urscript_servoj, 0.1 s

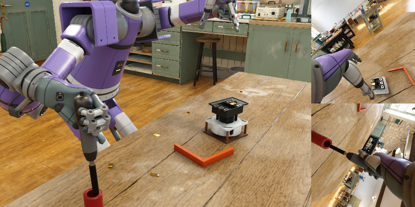R joints 35 54 45 88 83 -67 -120, 506 -616 1006, 81 -50 -31, 49 86 -13, 0, tips 65 96 79, 22 58 94, 5 51 89, -12 47 82. L joints 133 14 -61 103 68 -115 77, 484 -25 1132, 0 0 -100, -100 0 0, 72, tips 15 12 123, 15 -105 124, 6 -44 74, -10 -40 66. Torso joints 349. Base. Camera 888 -944 1254, -54 77 -36, 82 57 0
servoj([0.6069, 0.9351, 0.7922, 1.5357, 1.4510, -1.1703, -2.0925]) # right
rq_move(255) # right
set_thumb([0.065, 0.096, 0.079]) # right
set_index([0.022, 0.058, 0.094]) # right
set_middle([0.005, 0.051, 0.089]) # right
set_ring([-0.012, 0.047, 0.082]) # right
servoj([2.3288, 0.2442, -1.0700, 1.7908, 1.1929, -2.0099, 1.3507]) # left
rq_move(65) # left
set_thumb([0.015, 0.012, 0.123]) # left
set_index([0.015, -0.105, 0.124]) # left
set_middle([0.006, -0.044, 0.074]) # left
set_ring([-0.010, -0.040, 0.066]) # left
set_torso([0.349])
set_base([0.000, 0.000, 0.0000])

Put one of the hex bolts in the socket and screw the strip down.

servoj([0.6142, 0.9488, 0.7908, 1.5365, 1.4549, -1.1746, -2.0775]) # right
set_thumb([0.064, 0.096, 0.081]) # right
set_index([0.022, 0.055, 0.090]) # right
set_middle([0.005, 0.050, 0.084]) # right
set_ring([-0.012, 0.046, 0.078]) # right
set_index([0.016, -0.106, 0.124]) # left
